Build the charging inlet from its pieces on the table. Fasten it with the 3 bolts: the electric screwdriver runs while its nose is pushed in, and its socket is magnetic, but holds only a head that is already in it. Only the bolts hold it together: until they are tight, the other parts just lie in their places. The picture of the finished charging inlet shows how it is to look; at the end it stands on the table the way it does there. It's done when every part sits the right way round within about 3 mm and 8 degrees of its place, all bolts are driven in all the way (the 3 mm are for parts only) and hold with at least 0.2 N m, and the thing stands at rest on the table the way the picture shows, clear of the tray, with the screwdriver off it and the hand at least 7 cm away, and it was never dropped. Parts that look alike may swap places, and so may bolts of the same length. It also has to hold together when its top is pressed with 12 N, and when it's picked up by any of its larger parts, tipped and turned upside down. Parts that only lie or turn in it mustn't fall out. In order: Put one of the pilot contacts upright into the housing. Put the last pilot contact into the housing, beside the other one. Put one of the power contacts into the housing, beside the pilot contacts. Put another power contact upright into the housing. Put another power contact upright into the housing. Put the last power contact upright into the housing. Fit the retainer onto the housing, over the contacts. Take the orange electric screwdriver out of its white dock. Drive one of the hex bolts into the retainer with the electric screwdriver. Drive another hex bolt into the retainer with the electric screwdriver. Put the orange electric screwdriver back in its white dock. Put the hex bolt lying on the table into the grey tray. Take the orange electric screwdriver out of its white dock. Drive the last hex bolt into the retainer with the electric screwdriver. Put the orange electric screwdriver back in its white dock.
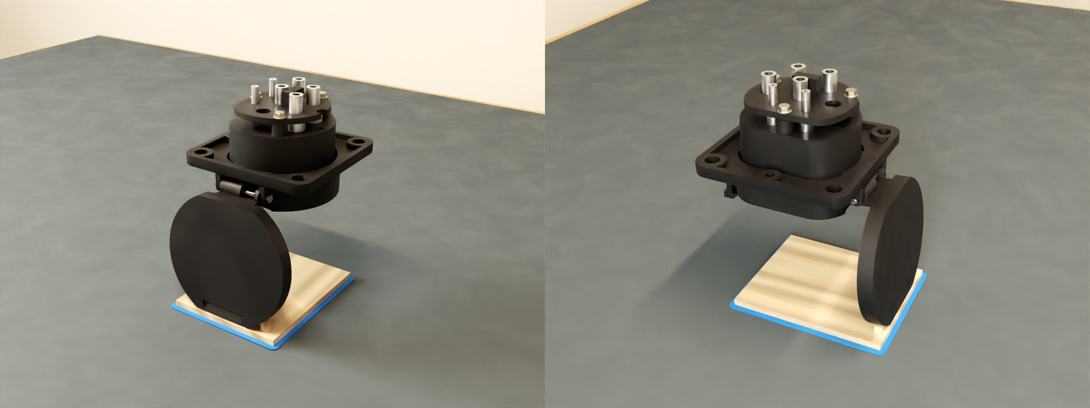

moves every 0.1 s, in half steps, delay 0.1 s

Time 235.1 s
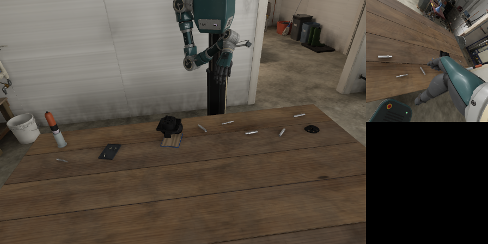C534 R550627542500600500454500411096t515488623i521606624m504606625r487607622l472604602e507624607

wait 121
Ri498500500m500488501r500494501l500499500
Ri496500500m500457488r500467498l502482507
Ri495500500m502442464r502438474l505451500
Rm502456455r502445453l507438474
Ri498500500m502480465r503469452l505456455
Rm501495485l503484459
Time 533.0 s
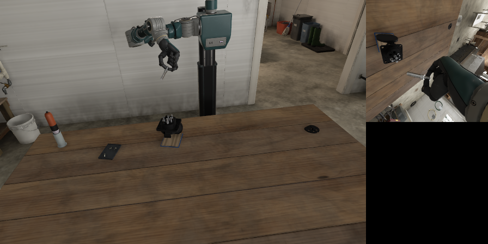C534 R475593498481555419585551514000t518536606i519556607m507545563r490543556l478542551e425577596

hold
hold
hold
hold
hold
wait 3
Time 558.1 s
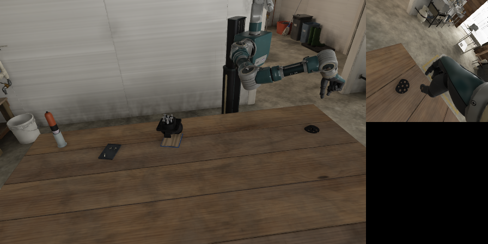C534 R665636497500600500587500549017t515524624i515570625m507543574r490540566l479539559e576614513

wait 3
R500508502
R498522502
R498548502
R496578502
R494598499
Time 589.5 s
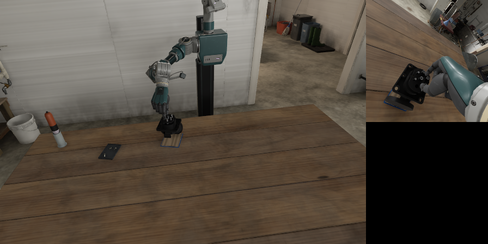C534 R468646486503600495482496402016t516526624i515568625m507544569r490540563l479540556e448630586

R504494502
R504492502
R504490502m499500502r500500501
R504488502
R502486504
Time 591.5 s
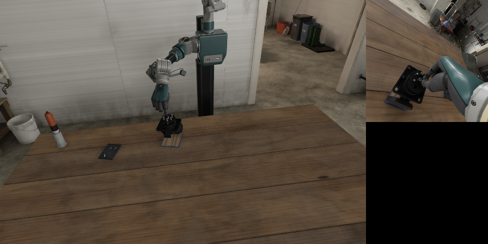C534 R469643486503600495482496402000t515539625i517552625m506544574r490540566l479539559e449629586

Rt500503499i500498499
Rt500507497i501492497m501500498r500500498l500500499
Rt501511496i502487496m501500497r500500497l501500497
Rt501512496i502487496m500500497r500500497
Rm500500497r500500497l501501497
R502502502m500500497r500500497l500500498
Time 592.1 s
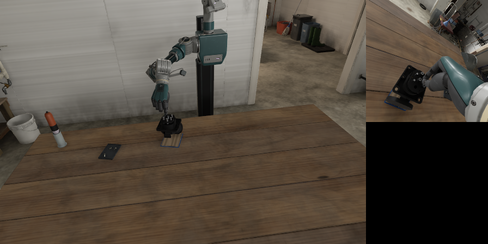C534 R469643486503600495482496402000t515540624i517550625m506544571r490540563l479539557e449629586

R502506502t501506499i501498499m500500497r500500497l500500498
R502508502i500498500r500501499l499501500
R502508502t501505499i500499500m500499501r500501501l500500501
R502508502t501506499m500499503r500500503l500500503
R502506504t501515495i502487495m500499500r499500500l501500500
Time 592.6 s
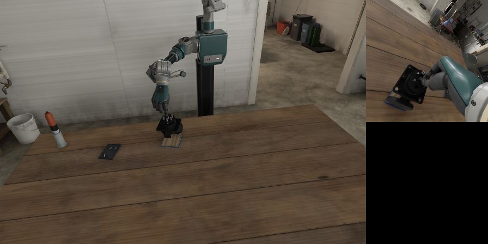C534 R469645486503600495482496402000t515540625i517551626m506544569r490541561l479540555e449630586

R502506504t501512496i502490496m500500497r500500497l500501498
R500510504m500500497r500500497
R500500502500500500500i502490496m500500497r500501497l500500498
R500498502t506509497i502488495m500500497r500501498l500501498
Ri501490496m500500497r500501498l500501498
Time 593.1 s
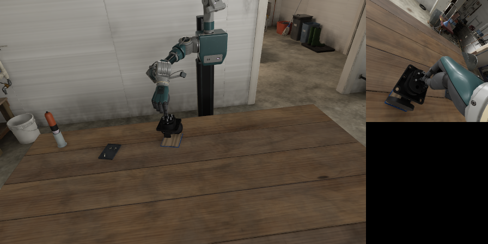C534 R469645486503600495482495402000t510548622i518546624m506544567r490541559l479540554e449630586

Rt505506498r500501498l500501498
Rm500501498
Rt505494502i499507502m500500502r500500502l501499502
Rm500500505r500498505l501498504
R500494502t505495502m500499507r500498506l500498505
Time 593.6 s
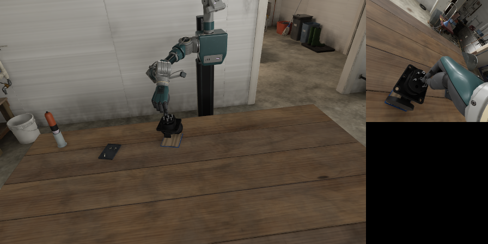C534 R469645486503600495482495402000t510547622i518544623m506544565r490542558l479541553e449630586

R500482502t506508498i501494498m500500503r500499502l500500502e502484498
R502468504i501494498m500501498r500501498l500501498e502468498
R502456504m500500497r500500497e502456498
R502450502t505495502i499506502m500500498r500501498e502448498
R502442502t505495502m500499502r500500502l500499502e502440496
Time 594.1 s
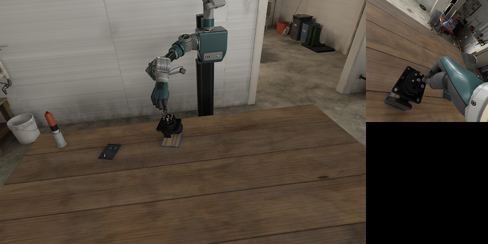C534 R469638486503600495482496402000t510548622i518544623m506544567r490541559l479540554e449621586

R502434502m500500504r500500504l500499504e502434498
R502428504500500500500m500500505r500499505l500499504e504428498
R502428504m500500504r500499504l500500503e506426501
R502430502l500500502e506428501
R502436502e510434503
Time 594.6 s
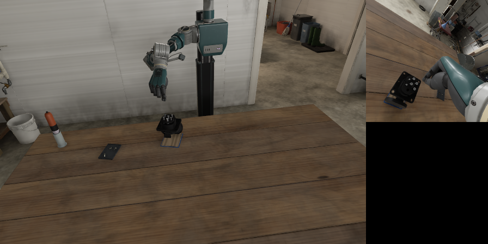C534 R469620486503600495482496402000t510547623i518546624m506543573r490540565l479539558e448604586

R502442502m500500501r500500501e510440503
R502454504e512450505
R502464504e512462505
R504478504e512476503
hold
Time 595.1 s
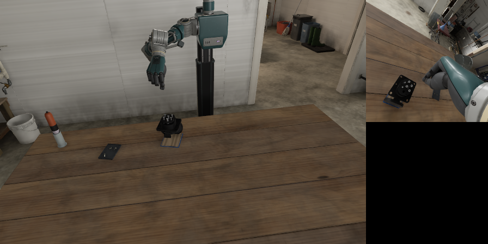C534 R469608486503600495482496402000t510547623i518546624m506543574r490540566l479539559e448593586

R502498502
hold
R500496502500500500500
hold
hold
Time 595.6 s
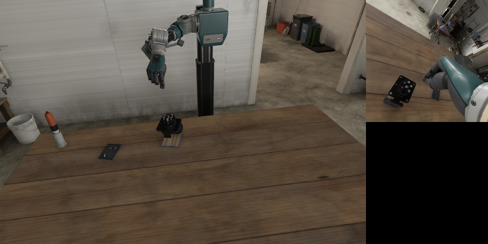C534 R469608486503600495482496402000t510547623i518546624m506543574r490540566l479539559e448593586

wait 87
Rt504492503i498512503m500500503
Rt505478505i499527505m499502518
Rt504458504i500546504m498522541
Rt503458501i503550499m500547546
Rt502464496i506532497m501559530
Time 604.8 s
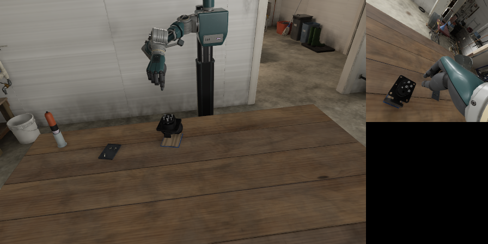C534 R469608486503600495482496402032t514519628i517577629m505553606r490540566l479539559e448593586

Rt501476495m502543510
Rt501486497i504512497
Rm500506500
Rm500502500
hold
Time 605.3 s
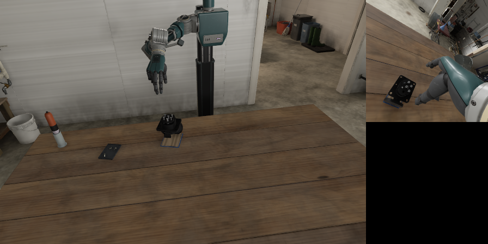C534 R469607486503600495482496402096t515488623i523604625m506606625r490540566l479539559e448593586

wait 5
R502496504
R500492504
R494488503500502500500t500503501i500496501m500497500
R479490508500504500500t500508501i500491501m500491500
R463494512500508502500t500511501i500488500m500488500
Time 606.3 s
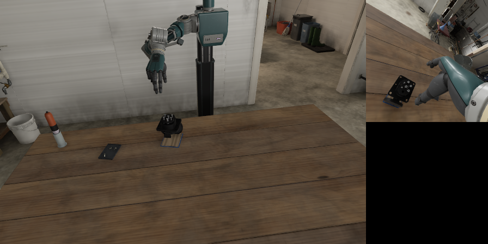C534 R467606487503600495481496402096t515489623i523602626m506605625r490540566l479539559e447592586

R444502517502512502500t500512500i500492499m500488500
R430512519502516500500t500511500i500492499m500488500
R415522524502520500500t500503500i500499500m500498500
R409526525502522502500t500508501i500494501m500496500r500500498l500500499
R407528525502522502500t501512500i500492500m500494499r500500497l500500497
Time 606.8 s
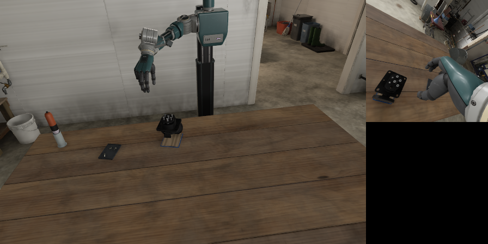C534 R449609491502600497468497405071t515504624i523590625m506590625r490540566l479539559e440593593

R407526525502522502500t501513500r500500497
R405526525502522500500t500509499i500494499m500494499r500500497l501500497
R405524525502522500500t499494500i500503500m500501501r500500502l500500502
R405524523502520502500r500500502l500500504e484492517
R409522521502520502500l499500503
